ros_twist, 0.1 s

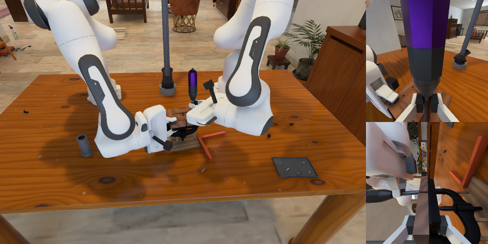R 474 17 133, -40 92 0, 0 0 -100, 33. L 440 101 206, -67 -73 -14, -73 68 -4, 11. Camera 1118 3 669, -78 6 -63, 7 100 1

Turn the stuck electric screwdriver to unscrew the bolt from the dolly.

right_twist: {linear: {x: 0.000, y: 0.000, z: 0.000}, angular: {x: 0.00, y: 0.00, z: 0.00}}
right_gripper: {position: 0.001}
left_twist: {linear: {x: 0.002, y: 0.001, z: -0.001}, angular: {x: -0.06, y: 0.05, z: 0.67}}
left_gripper: {position: 0.000}
